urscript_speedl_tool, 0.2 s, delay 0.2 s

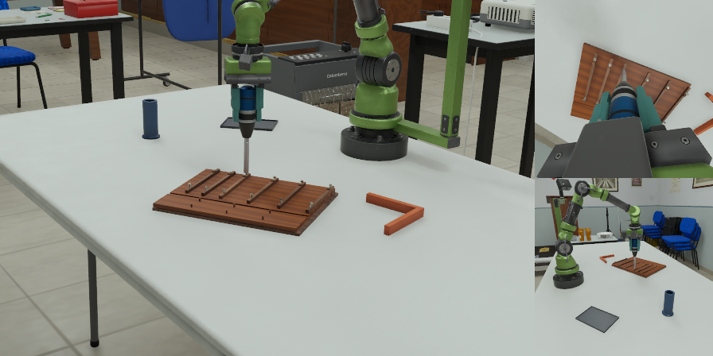R -37 437 1647, 0 100 0, 99 0 16, 38. Camera 598, 1 33 94, 100 -2 0

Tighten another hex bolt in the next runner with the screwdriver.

speedl(in_tool([0.000, -0.002, 0.002, 0.00, 0.00, 0.00]), a=5)
rq_move(255)
